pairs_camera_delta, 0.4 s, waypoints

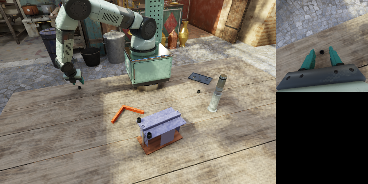R -396 -65 1040, -1 39 92, 100 -7 4, 46. Camera 618, -3 -80 -60

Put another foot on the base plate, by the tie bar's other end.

position x=-3 y=+29 z=+14 grip=-6
